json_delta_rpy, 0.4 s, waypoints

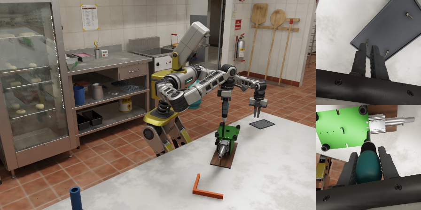R 426 -239 265, 0 0 -100, 25 -97 0, 35. L 499 267 64, 0 -1 -100, 100 2 0, 9. Base. Camera 799 -1554 798, -47 81 -35, 86 51 -1

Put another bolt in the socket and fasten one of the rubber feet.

{"right": {"position": {"x": 0.8, "y": 0.1, "z": -5.3}, "rotation": {"roll": 0.1, "pitch": 0.1, "yaw": 0.0}, "grip": 0.23}, "left": {"position": {"x": -0.2, "y": -0.9, "z": -15.2}, "rotation": {"roll": 0.0, "pitch": -0.1, "yaw": -1.3}}}
